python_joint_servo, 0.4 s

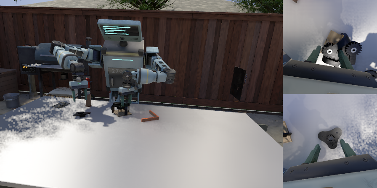R joints 137 46 -123 104 -85 59 20, 537 -241 120, 15 11 -98, 56 -83 0, 66. L joints 101 24 -85 107 75 -92 126, 445 62 73, 1 -1 -100, 70 -71 1, 58. Torso joints 393. Base. Camera 1736 172 522, -96 0 -28, -2 100 5
right.servo_j([2.398, 0.803, -2.148, 1.818, -1.477, 1.023, 0.351])
right.gripper.move(0.066)
left.servo_j([1.769, 0.427, -1.486, 1.864, 1.304, -1.605, 2.196])
left.gripper.move(0.058)
torso.move(0.393)
base.move(0.000, 0.000, 0.000)

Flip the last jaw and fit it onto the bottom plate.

right.servo_j([2.394, 0.803, -2.149, 1.817, -1.480, 1.020, 0.352])
left.servo_j([1.772, 0.426, -1.484, 1.866, 1.308, -1.611, 2.199])
left.gripper.move(0.057)
